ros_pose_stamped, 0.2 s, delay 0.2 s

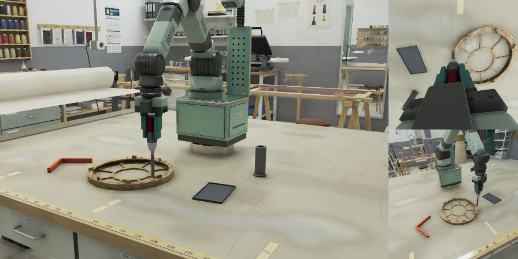R 502 62 181, 1 0 -100, 20 -98 0, 32. Camera 1460 827 465, -83 -52 -22, -53 85 0
pose: {position: {x: 0.5023, y: 0.0623, z: 0.1814}, orientation: {x: 0.995, y: 0.103, z: 0.003, w: 0.000}}
gripper: {position: 0.0318}

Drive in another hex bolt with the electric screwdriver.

pose: {position: {x: 0.4966, y: 0.0602, z: 0.1805}, orientation: {x: 0.995, y: 0.103, z: 0.003, w: 0.000}}
gripper: {position: 0.0000}
